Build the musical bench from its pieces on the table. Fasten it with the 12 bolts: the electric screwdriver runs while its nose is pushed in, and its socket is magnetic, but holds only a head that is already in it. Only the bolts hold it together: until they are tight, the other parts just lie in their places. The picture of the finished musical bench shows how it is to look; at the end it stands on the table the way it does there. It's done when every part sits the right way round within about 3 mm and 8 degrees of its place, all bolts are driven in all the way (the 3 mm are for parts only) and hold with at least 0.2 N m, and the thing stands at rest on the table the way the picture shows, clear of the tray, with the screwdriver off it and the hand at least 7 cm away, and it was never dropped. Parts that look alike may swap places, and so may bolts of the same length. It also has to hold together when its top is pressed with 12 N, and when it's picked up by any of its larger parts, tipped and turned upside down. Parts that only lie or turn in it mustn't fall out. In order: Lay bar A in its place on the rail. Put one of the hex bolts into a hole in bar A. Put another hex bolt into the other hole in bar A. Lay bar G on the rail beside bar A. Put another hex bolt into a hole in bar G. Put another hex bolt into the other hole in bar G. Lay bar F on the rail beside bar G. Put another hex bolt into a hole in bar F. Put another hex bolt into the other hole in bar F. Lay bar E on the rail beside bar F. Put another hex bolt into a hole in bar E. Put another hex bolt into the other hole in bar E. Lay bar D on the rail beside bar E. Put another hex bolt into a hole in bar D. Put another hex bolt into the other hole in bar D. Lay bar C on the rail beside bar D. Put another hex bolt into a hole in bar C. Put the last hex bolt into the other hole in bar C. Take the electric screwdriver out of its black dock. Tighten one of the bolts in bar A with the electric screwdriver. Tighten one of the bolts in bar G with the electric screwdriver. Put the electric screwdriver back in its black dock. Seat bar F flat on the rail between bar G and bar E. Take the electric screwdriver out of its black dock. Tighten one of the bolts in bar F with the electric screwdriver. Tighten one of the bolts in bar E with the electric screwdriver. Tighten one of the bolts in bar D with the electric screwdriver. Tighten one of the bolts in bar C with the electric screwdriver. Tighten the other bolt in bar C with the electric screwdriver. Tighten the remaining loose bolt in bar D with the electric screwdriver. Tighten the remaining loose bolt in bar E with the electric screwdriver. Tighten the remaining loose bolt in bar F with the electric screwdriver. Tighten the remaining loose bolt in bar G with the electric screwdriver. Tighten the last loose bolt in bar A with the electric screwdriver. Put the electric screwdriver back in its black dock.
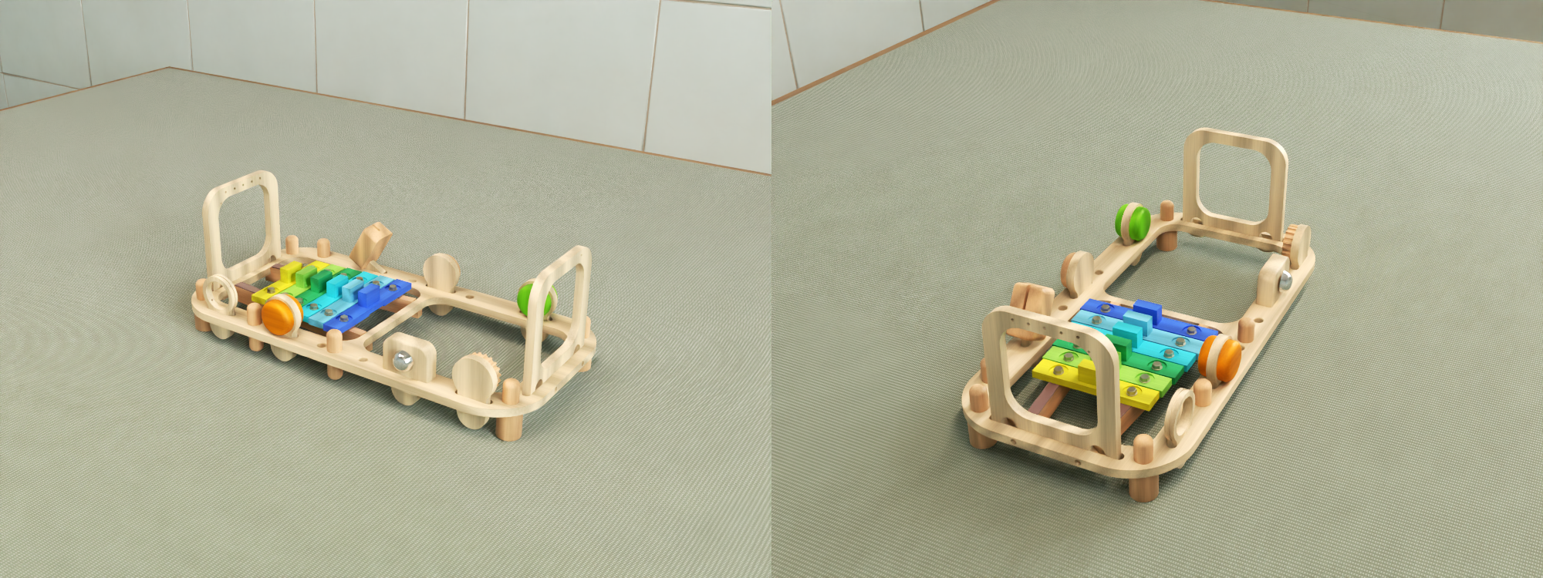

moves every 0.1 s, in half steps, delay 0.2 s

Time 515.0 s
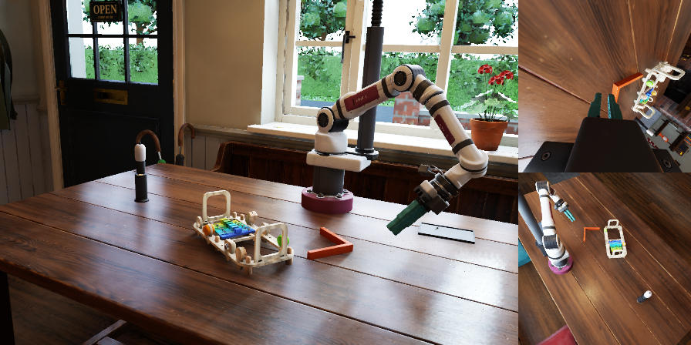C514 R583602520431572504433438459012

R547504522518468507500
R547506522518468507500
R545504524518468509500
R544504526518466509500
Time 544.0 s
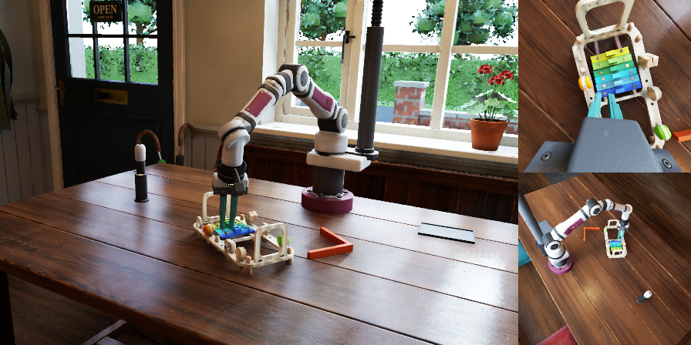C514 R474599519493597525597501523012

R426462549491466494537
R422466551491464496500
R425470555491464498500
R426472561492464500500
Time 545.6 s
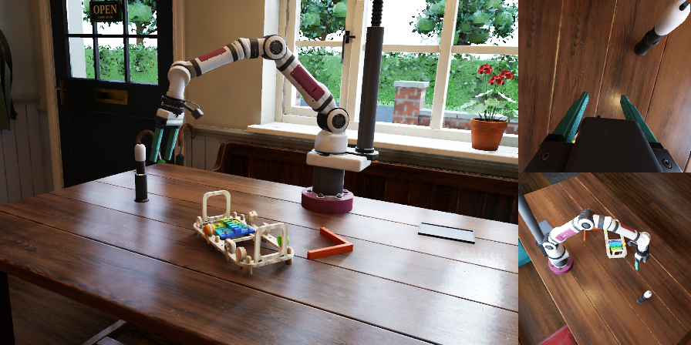C514 R420571576474597497533512594060

R469474597513470516500
R473480603515472515500
R479504592515476514500
R486536568512482512500
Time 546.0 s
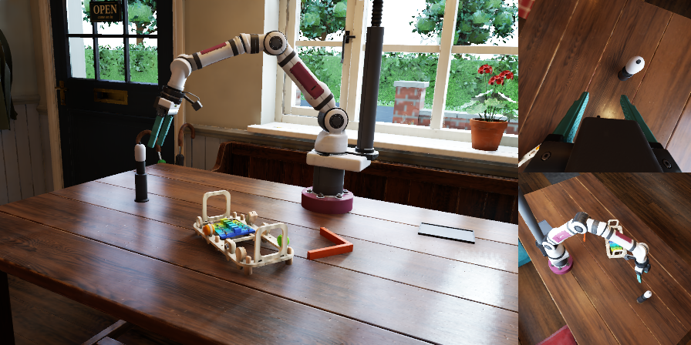C514 R413565596464593497510507599060

R493554540507490507500
R499554514
R500536502
R500516498
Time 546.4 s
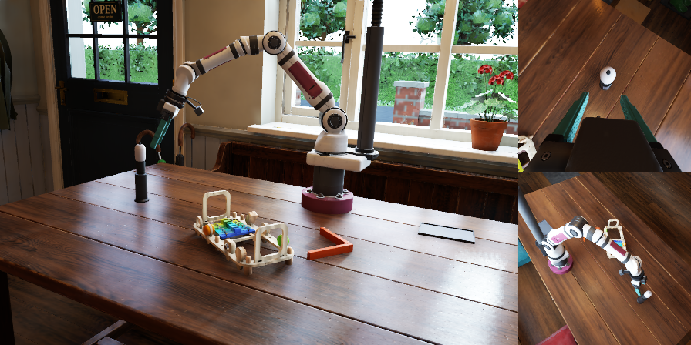C514 R411572609458591499498501600060

hold
hold
hold
hold
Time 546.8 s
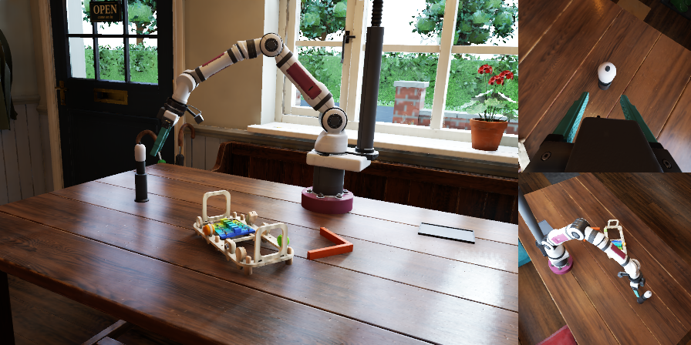C514 R411575609458591499499500600060

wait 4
R490508502
R476518502502500500500
R460528501
R449534497
R449530499
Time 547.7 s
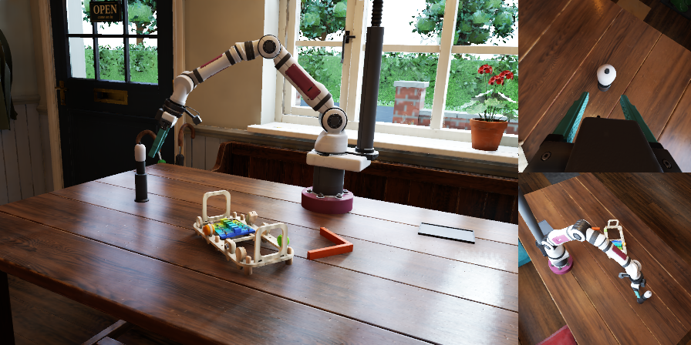C514 R407578609458591500499499600060

R457522500
R469512500
R480504500498500502460
R488500500500500502460
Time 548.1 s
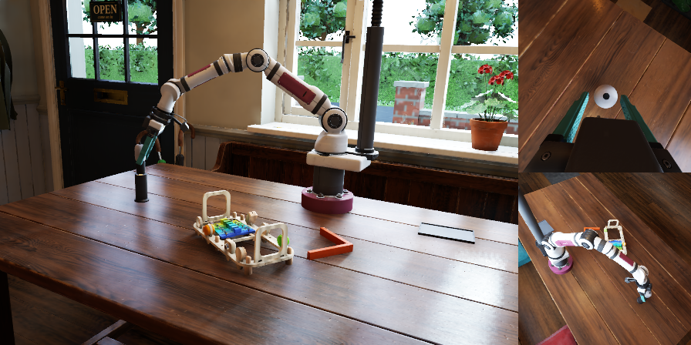C514 R398583609459591500499499600060

R494500501500500502460
R498500500500500502460
R500500500500500502490
R500500500500500500490
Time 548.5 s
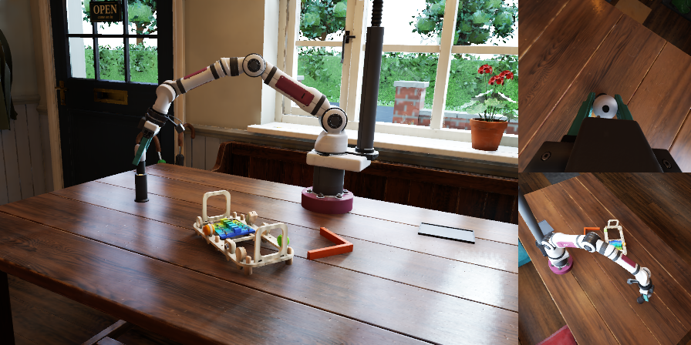C514 R395584609458591500499499600035

R500500500500500500490
hold
hold
hold
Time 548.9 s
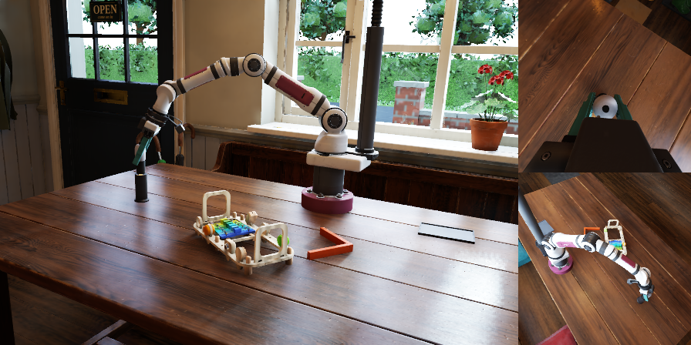C514 R396584609458591500499500600035

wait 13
R500490500
R500468502
R498440502
R498414502
R500404490500498500500
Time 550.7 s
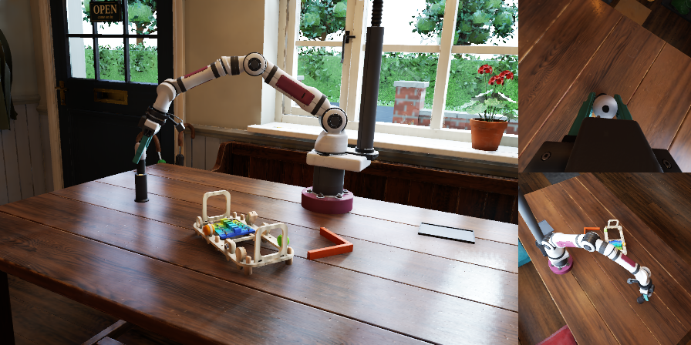C514 R396579609458591500499500600035

R510408468500496500500
R522426443502492500500
R534456418500488500500
R542478409500486500500
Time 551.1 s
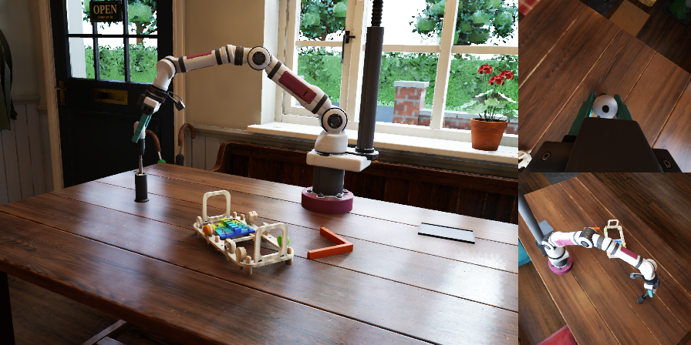C514 R397561605457590500497498600035

R551488403500484500500
R557490404500482498500
R564490409500482498500
R571490411500484498500
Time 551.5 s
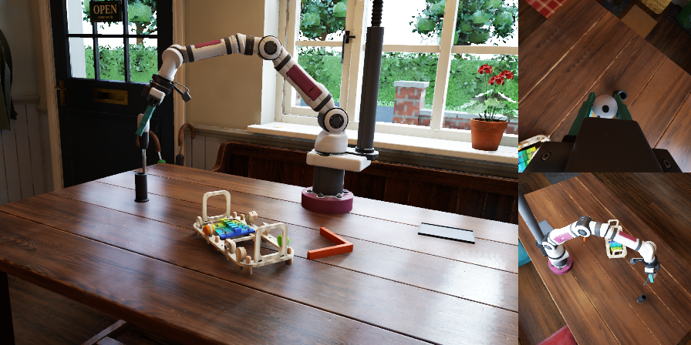C514 R405556588457590497488498599035

R575490413502484500500
R578492416502482500500
R585492419500480498500
R590492424498482498500
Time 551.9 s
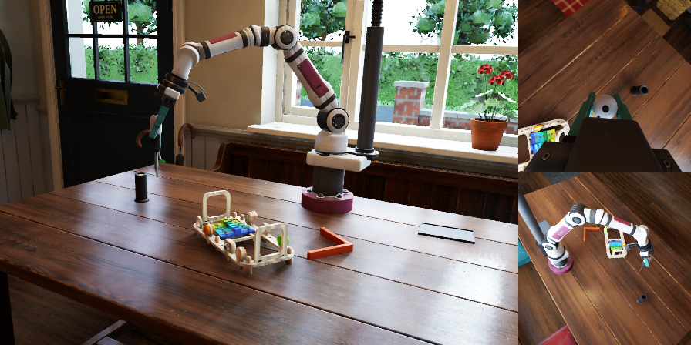C514 R421554568458590492475497597035

R593494432498482498500
R597498441500482498500
R602502448500480498500
R605504454500480498500
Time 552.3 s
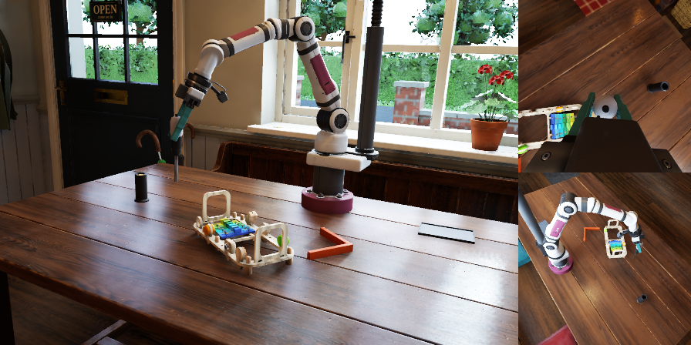C514 R440553553459590486463497593035

R607506462497480496500
R602520469497482496500
R589550475499484496500
R568570483499486496500
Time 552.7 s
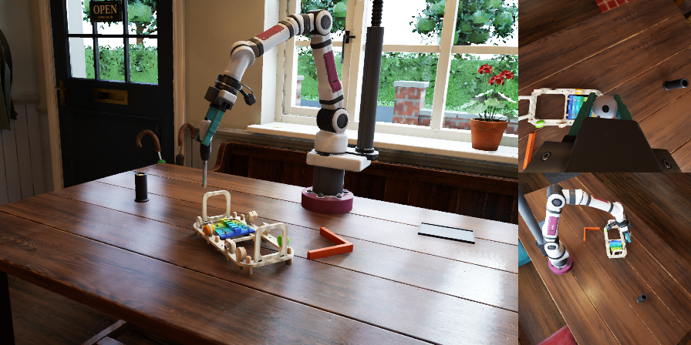C514 R459554544461590481452498588035

R543576492
R524564496500496498500
R510546498
R504526499
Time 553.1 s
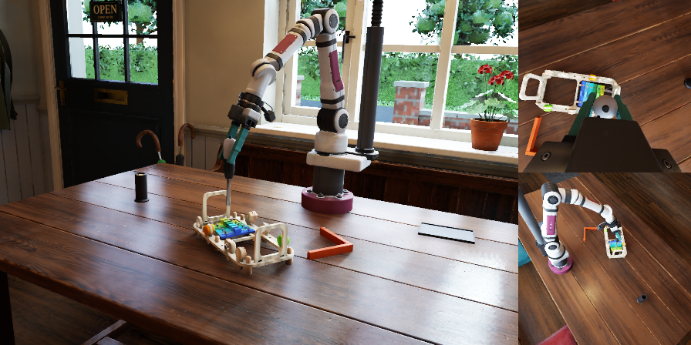C514 R474567541464590477444499583035

R500510500
hold
hold
hold
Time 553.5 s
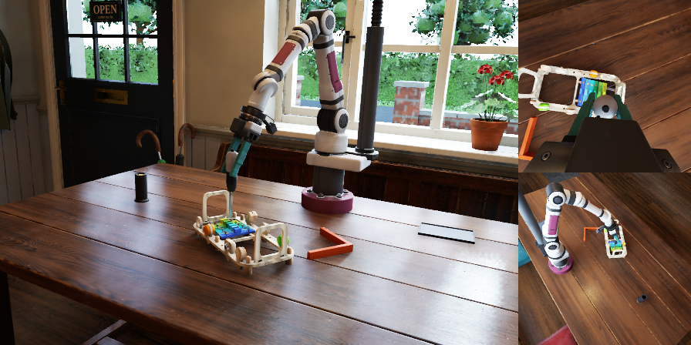C514 R475574541464590476444499583035

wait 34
R502500502
R502502502498502498500
R503502504
R503502504500502498500
R501502506
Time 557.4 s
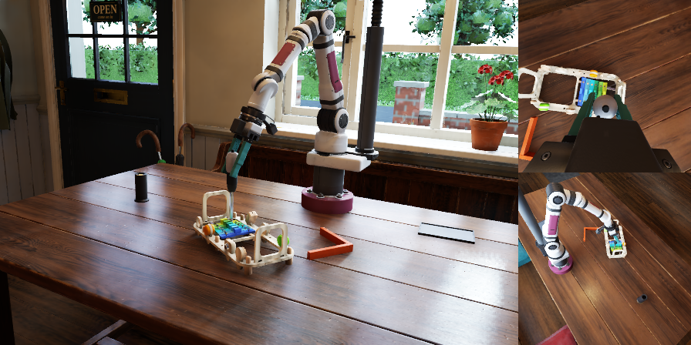C514 R475574541465590476444500583035

hold
R501502504
R500504502
R500504502
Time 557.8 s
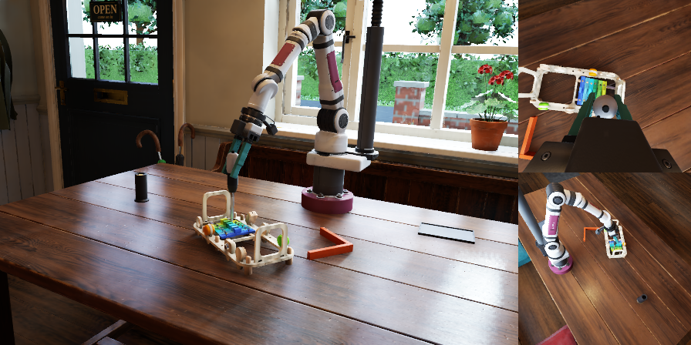C514 R475575542465591476445501583035

R500502502
R500502500
R502502500
hold
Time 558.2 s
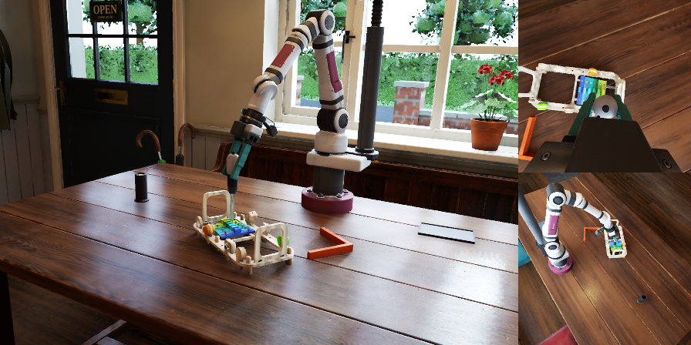C514 R475576542465591476445501583035

R502498500
hold
R502500500
R500502500
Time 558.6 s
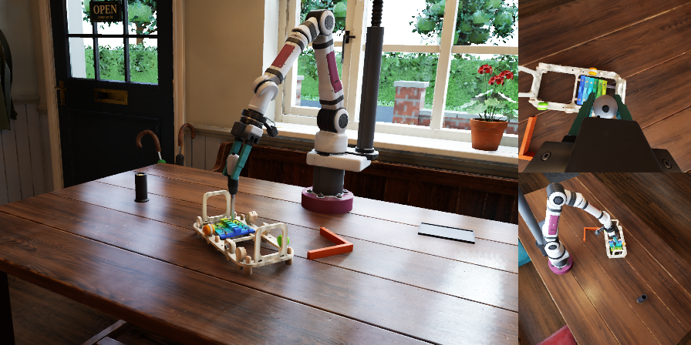C514 R476576542465591476445501583035

R500504500
hold
hold
R500504500
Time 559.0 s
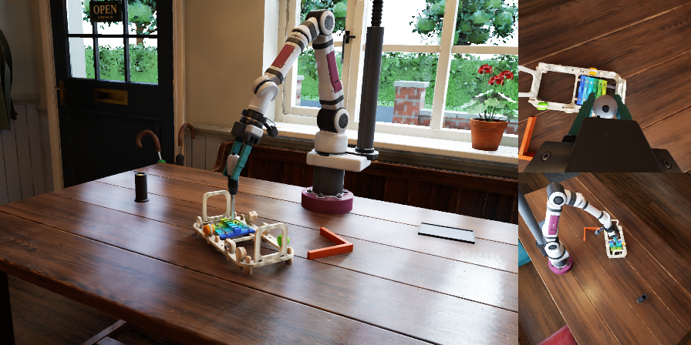C514 R476576542465591476445500583035

hold
hold
hold
hold
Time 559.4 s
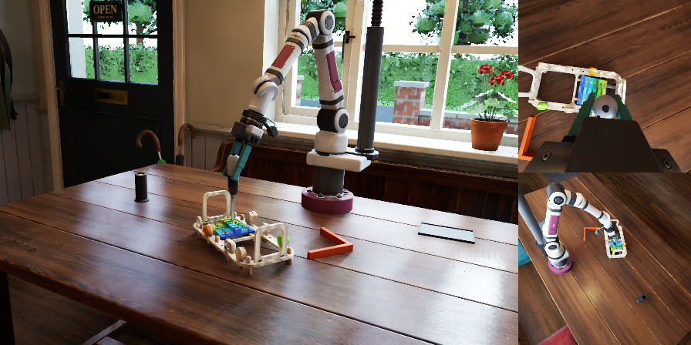C514 R476576542465591476445500583035

hold
hold
hold
hold
hold
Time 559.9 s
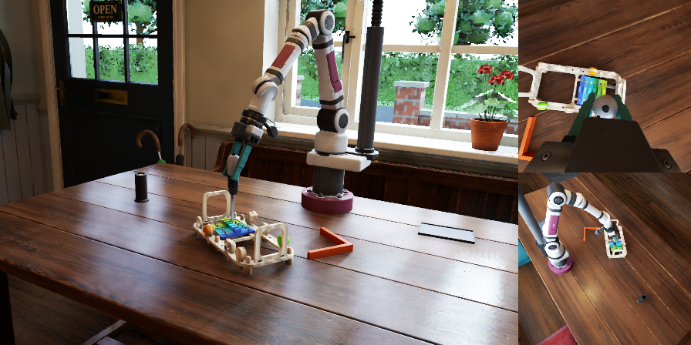C514 R476576542465591476445500583035

hold
R498504500
hold
R498506502
hold
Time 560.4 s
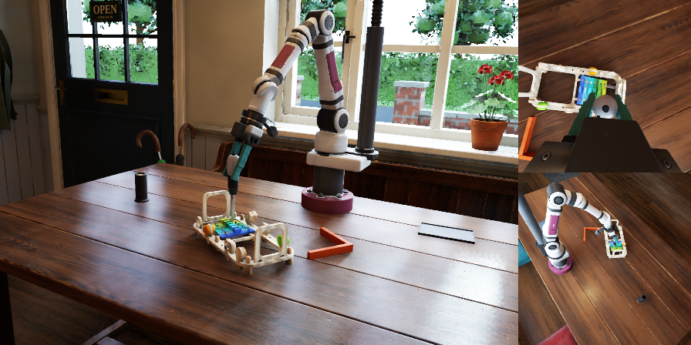C514 R476576542465591476445501583035

hold
R500504500
R500506500
hold
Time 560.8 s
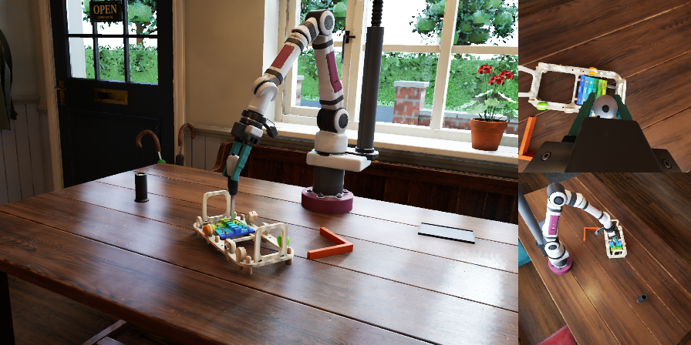C514 R476576542465591476445501583035

hold
hold
R498506500
hold
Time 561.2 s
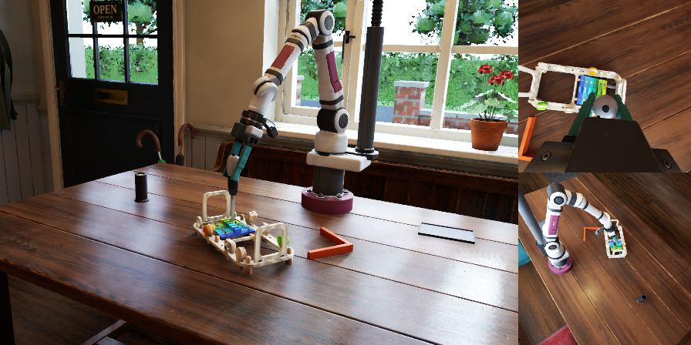C514 R476577542465591476445501583035

R500506502
hold
hold
hold
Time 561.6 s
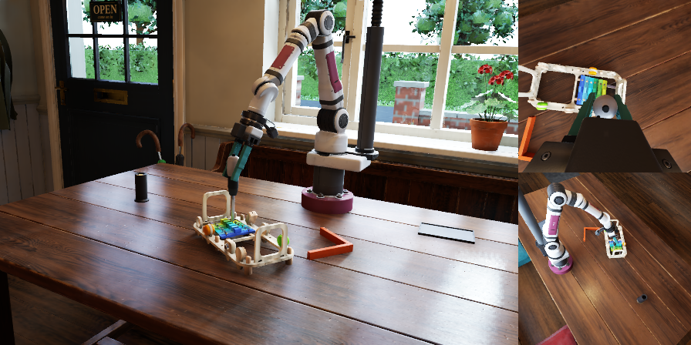C514 R476577542465591476445501583035

hold
hold
hold
hold
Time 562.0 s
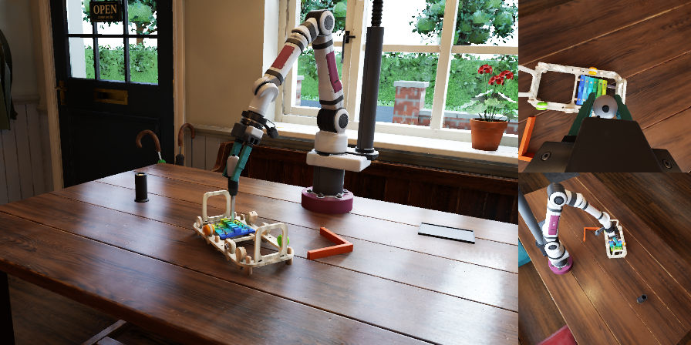C514 R476577542465591476445501583035

hold
R498506500
hold
hold
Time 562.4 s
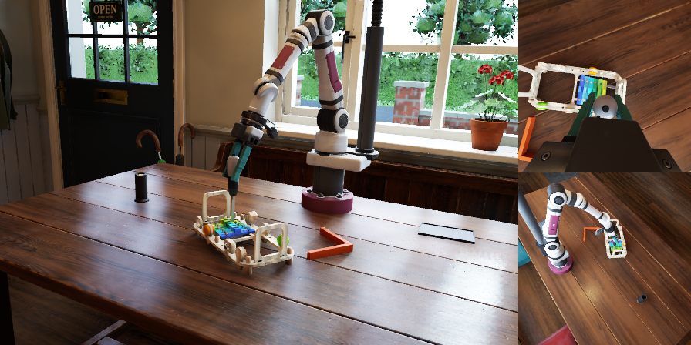C514 R476577542465591476445501583035

R500506502
hold
R500506500
R498506500
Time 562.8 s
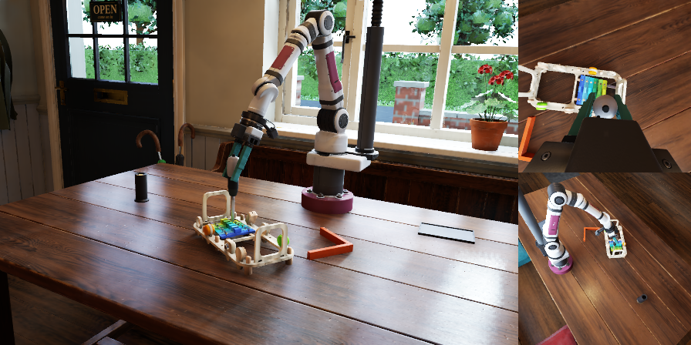C514 R476577542465591476445501583035

R498508500
hold
hold
hold
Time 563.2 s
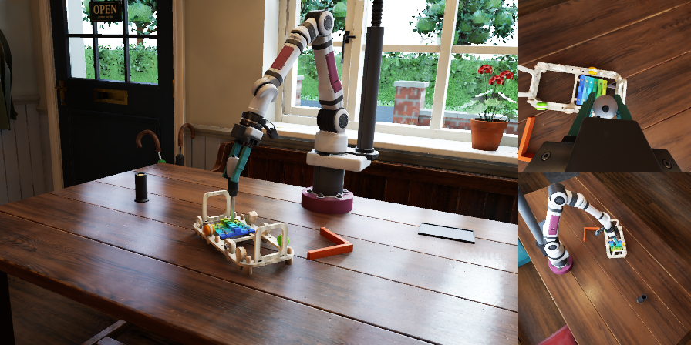C514 R476577542465591476445501583035

hold
R500508502
hold
hold
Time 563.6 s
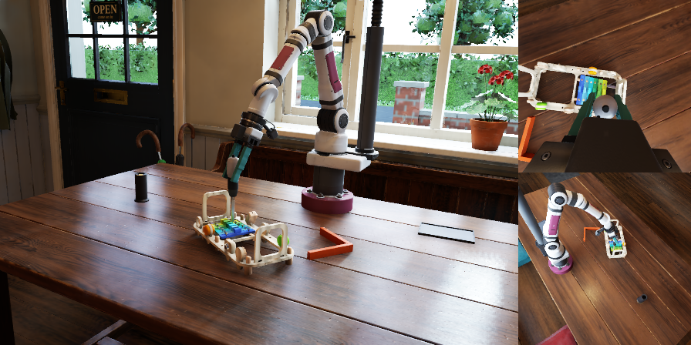C514 R476578542465591476445501583035

hold
hold
hold
hold
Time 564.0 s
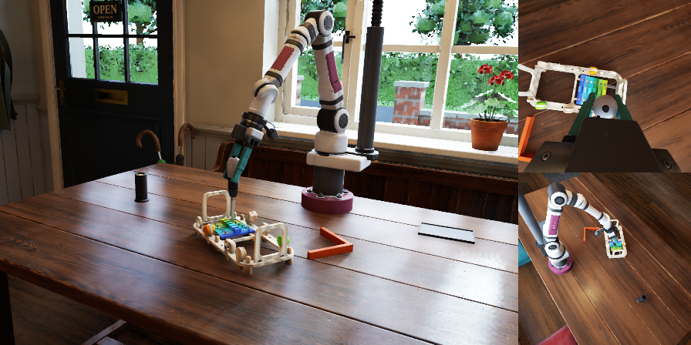C514 R476578542465591476444501583035

hold
hold
hold
hold
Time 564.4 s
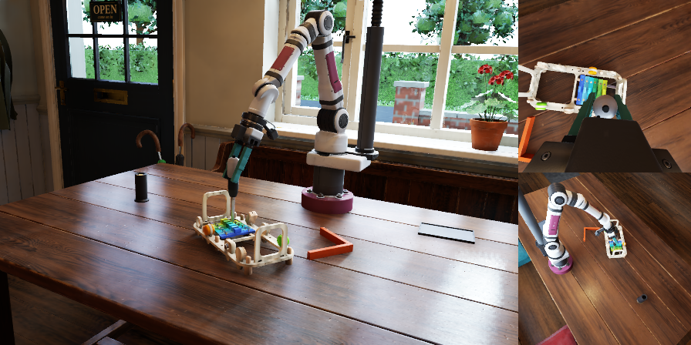C514 R476578542465591476445501583035

hold
hold
hold
hold
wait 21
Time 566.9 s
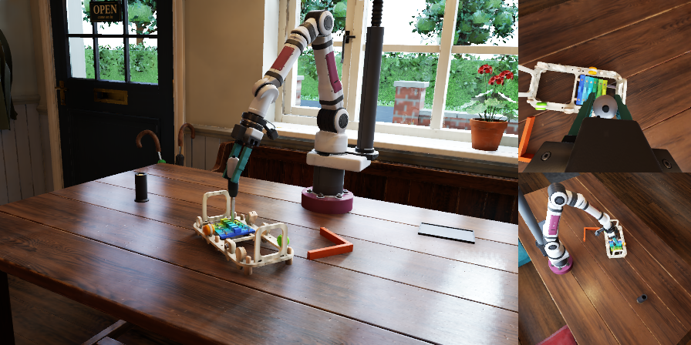C514 R476578542465591476445501583035

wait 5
R498504500
R498500500
R500498500
R502498500
R501502496502500502500
R502502491507500503500
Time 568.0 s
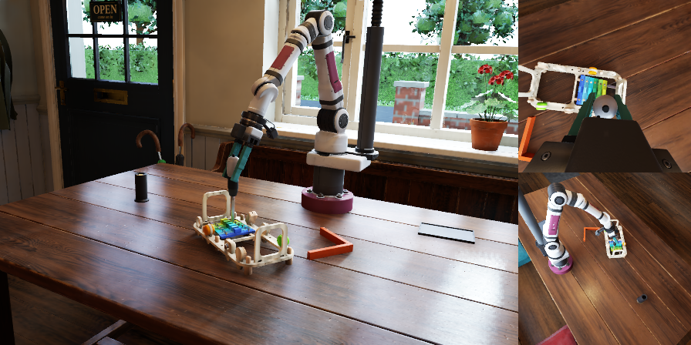C514 R476577542465591476445500583035

R504502487511500502500
R505502483513500504500
R506504478515500503500
R506504477515500505500
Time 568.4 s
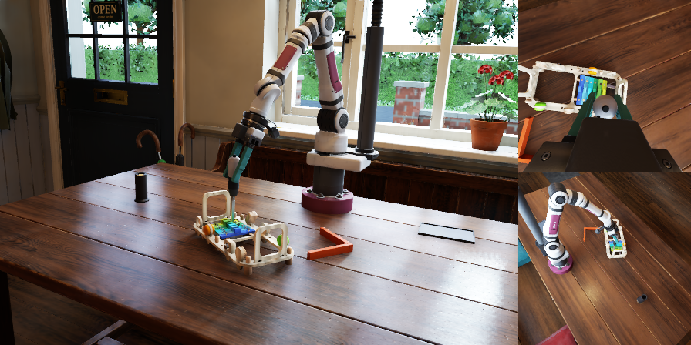C514 R476577540464591481445495583035

R507504474515500505500
R507506474515498505500
R507506474517498505500
R507506474515498505500
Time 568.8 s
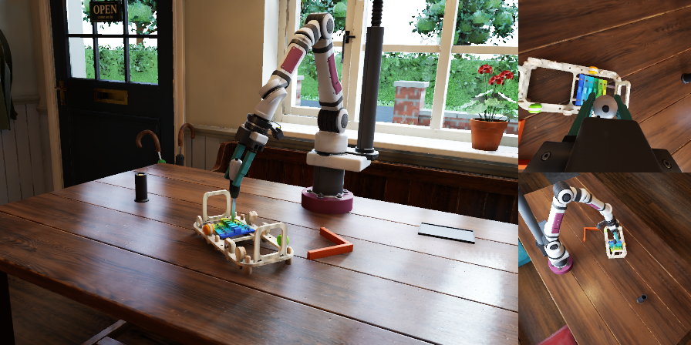C514 R478578535459591497446479581035

R506506477515498505500
R504506479513498504500
R505506483511500504500
R503506485509500504500
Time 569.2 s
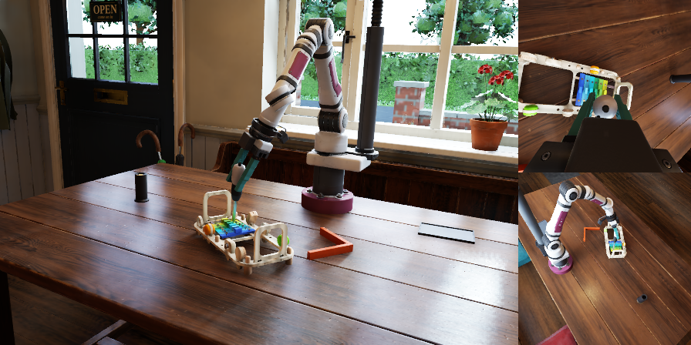C514 R479579531456589510446465577035

R500502490505500503500
R498488498496498499500
R497474507485498497500
R497472515477498494500
